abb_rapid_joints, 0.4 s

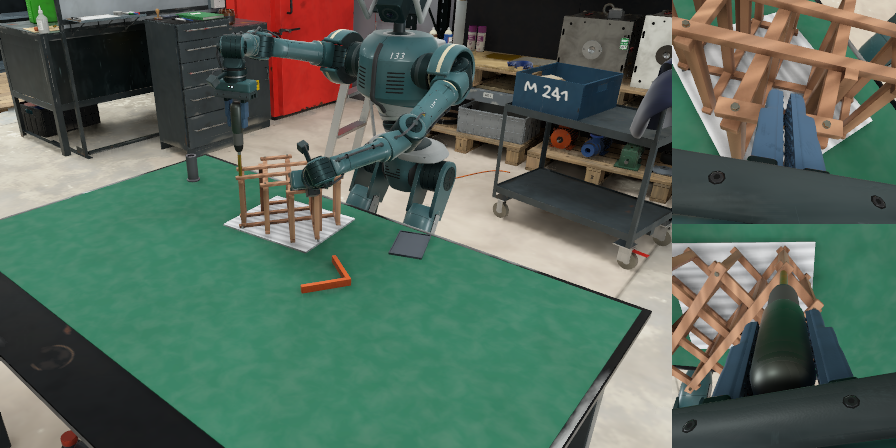R joints 103 21 -92 58 99 -98 19, 585 -155 336, 0 -1 -100, 33 -94 1, 34. L joints 68 8 -51 27 105 -104 75, 537 53 186, -47 -72 -52, -84 55 -1, 4. Torso joints 420. Base. Camera 1646 1100 821, -69 -58 -44, -64 76 1
T_ROB_R: MoveAbsJ [102.5,20.7,-92.4,58.2,98.7,-98.4,18.6], vmax, fine, tool0;
T_ROB_R: g_MoveTo 34.2;
T_ROB_L: MoveAbsJ [68.1,7.7,-51.0,26.8,105.0,-104.3,74.6], vmax, fine, tool0;
T_ROB_L: g_MoveTo 4.0;
Set_torso [419.8];
Set_base [0.0,0.0,0.0];

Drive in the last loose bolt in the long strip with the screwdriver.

T_ROB_R: MoveAbsJ [101.9,20.6,-92.4,57.7,98.9,-97.9,18.1], vmax, fine, tool0;
T_ROB_R: g_MoveTo 0.4;
T_ROB_L: MoveAbsJ [68.3,7.2,-51.4,25.4,104.5,-104.1,73.9], vmax, fine, tool0;
T_ROB_L: g_MoveTo 7.0;
Set_base [0.0,-0.2,0.0];
